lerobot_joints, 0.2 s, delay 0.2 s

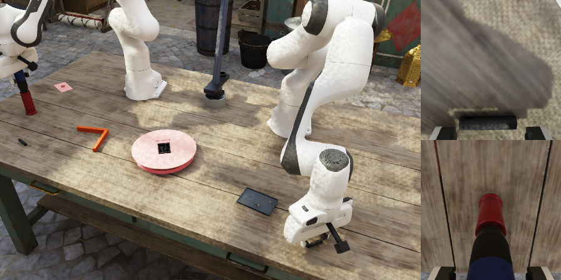R joints -15 6 -28 139 6 36 -138, 412 -697 929, 0 1 -100, 100 0 0, 58. L joints -33 37 11 118 -19 24 -140, 612 565 787, 4 3 -100, 73 -68 0, 57. Camera 1332 540 1603, -74 -31 -59, -40 92 2
{"right_j1.pos": -15.2, "right_j2.pos": 5.8, "right_j3.pos": -28.3, "right_j4.pos": 139.2, "right_j5.pos": 6.2, "right_j6.pos": 36.3, "right_j7.pos": -138.2, "right_grip.pos": 73, "left_j1.pos": -32.9, "left_j2.pos": 36.9, "left_j3.pos": 11.3, "left_j4.pos": 118.0, "left_j5.pos": -18.9, "left_j6.pos": 24.1, "left_j7.pos": -139.7, "left_grip.pos": 71}

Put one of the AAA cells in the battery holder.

{"right_j1.pos": -15.2, "right_j2.pos": 5.8, "right_j3.pos": -28.3, "right_j4.pos": 139.2, "right_j5.pos": 6.2, "right_j6.pos": 36.3, "right_j7.pos": -138.2, "right_grip.pos": 73, "left_j1.pos": -32.7, "left_j2.pos": 37.6, "left_j3.pos": 11.1, "left_j4.pos": 117.6, "left_j5.pos": -19.2, "left_j6.pos": 23.6, "left_j7.pos": -139.5, "left_grip.pos": 66}
